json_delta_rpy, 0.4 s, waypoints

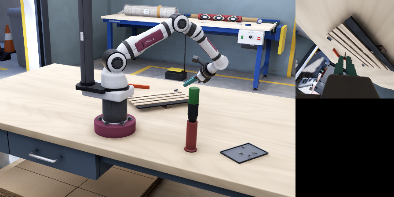R 436 -144 108, 31 75 -58, -92 9 -37, 6. Camera -1171 -719 600, 85 42 -32, 44 -90 2

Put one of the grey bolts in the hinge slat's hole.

{"arm": {"position": {"x": 11.9, "y": 139.1, "z": -24.1}, "rotation": {"roll": 18.6, "pitch": 14.2, "yaw": 12.0}, "grip": 0.02}}
